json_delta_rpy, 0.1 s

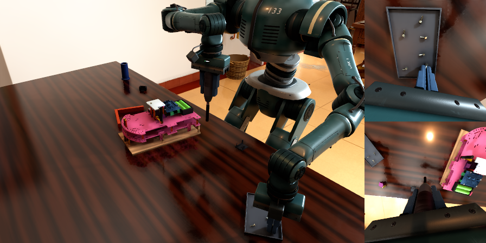R 436 75 245, 0 0 -100, 34 -94 0, 31. L 537 442 15, 0 0 -100, -43 90 0, 2. Base. Camera 1031 685 634, -53 -67 -51, -78 62 0

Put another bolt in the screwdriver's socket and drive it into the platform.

{"right": {"grip": 0.00}, "left": {"grip": 0.00}}
